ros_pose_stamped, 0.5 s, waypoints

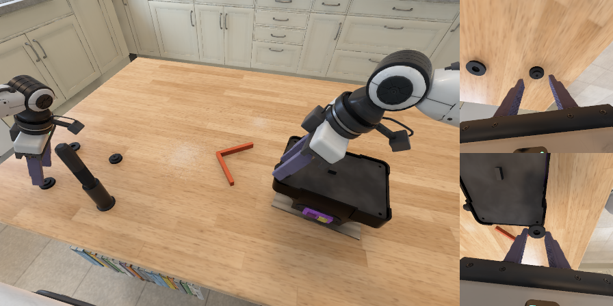R 478 -14 168, 11 41 -91, -97 26 0, 39. L 383 633 52, -21 37 -90, -87 -49 0, 58. Base. Head 15 47. Camera 147 21 544, 66 18 -73, 26 -97 0
right_pose: {position: {x: 0.4780, y: -0.0141, z: 0.1682}, orientation: {x: -0.594, y: 0.776, z: 0.132, w: 0.169}}
right_gripper: {position: 0.0394}
left_pose: {position: {x: 0.3833, y: 0.6332, z: 0.0522}, orientation: {x: -0.843, y: 0.492, z: 0.189, w: 0.109}}
left_gripper: {position: 0.0579}
base: {forward: 0.0000, left: 0.0000, turn_left: 0.000}
head: {pan: 0.261, tilt: 0.821}

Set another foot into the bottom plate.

right_pose: {position: {x: 0.4789, y: -0.0164, z: 0.1518}, orientation: {x: -0.594, y: 0.775, z: 0.132, w: 0.169}}
right_gripper: {position: 0.0294}
base: {forward: 0.0000, left: -0.0001, turn_left: 0.000}
